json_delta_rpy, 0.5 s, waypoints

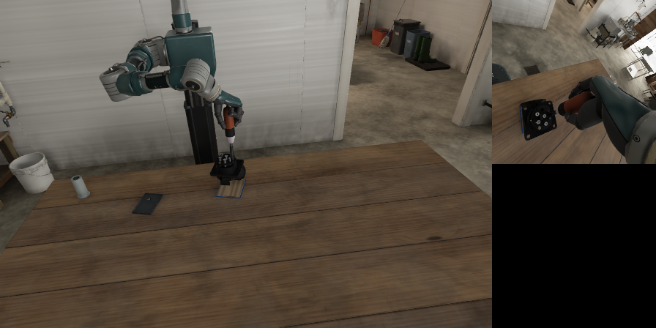R 500 135 302, 0 0 -100, -51 86 0, 26, tips 16 27 124, 24 68 125, 6 67 125, -10 43 56, -22 42 51. Base. Camera 1442 108 761, -83 7 -56, 12 99 -6

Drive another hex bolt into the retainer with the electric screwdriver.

{"arm": {"position": {"x": -0.1, "y": 0.0, "z": 0.1}, "rotation": {"roll": -0.5, "pitch": 0.3, "yaw": 0.7}, "grip": 0.12, "thumb": {"thumb_x": 1.1, "thumb_y": 29.0, "thumb_z": -10.1}, "index": {"index_x": -2.2, "index_y": -15.6, "index_z": -4.9}, "middle": {"middle_x": -0.9, "middle_y": -15.7, "middle_z": -6.9}, "ring": {"ring_x": -0.5, "ring_y": -0.2, "ring_z": -0.1}, "little": {"little_x": 0.4, "little_y": 0.1, "little_z": 0.2}}, "base": {"forward": -0.2, "left": 0.3, "turn_left": 0.0}}
